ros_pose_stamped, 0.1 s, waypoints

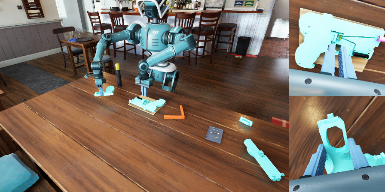R 597 -106 837, -1 0 -100, -66 -75 1, 41. L 487 214 869, -1 1 -100, 1 -100 -1, 8. Base. Camera 1281 815 1443, -69 -52 -51, -59 80 -3
right_pose: {position: {x: 0.5971, y: -0.1065, z: 0.8368}, orientation: {x: 0.935, y: -0.355, z: -0.004, w: 0.002}}
right_gripper: {position: 0.0407}
left_pose: {position: {x: 0.4869, y: 0.2137, z: 0.8691}, orientation: {x: -1.000, y: -0.003, z: 0.004, w: 0.003}}
left_gripper: {position: 0.0085}
base: {forward: 0.0000, left: 0.0000, turn_left: 0.000}

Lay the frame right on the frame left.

right_pose: {position: {x: 0.5970, y: -0.1065, z: 0.8373}, orientation: {x: 0.935, y: -0.354, z: -0.002, w: -0.002}}
right_gripper: {position: 0.0307}
left_pose: {position: {x: 0.4867, y: 0.2136, z: 0.8687}, orientation: {x: -1.000, y: -0.002, z: 0.001, w: -0.001}}
left_gripper: {position: 0.0093}
base: {forward: 0.0000, left: 0.0311, turn_left: 0.000}
